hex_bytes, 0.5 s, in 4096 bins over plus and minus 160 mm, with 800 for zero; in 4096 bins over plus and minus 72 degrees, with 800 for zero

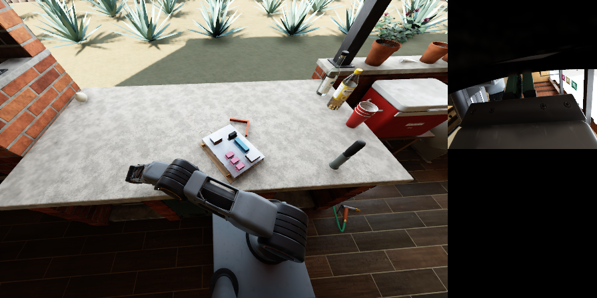R -218 685 299, 88 48 3, -4 0 100, 6. Base. Head -4 54. Camera 716, 0 81 59, 100 0 0

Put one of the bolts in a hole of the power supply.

522907A73A9C9589CDFFC800800800800800
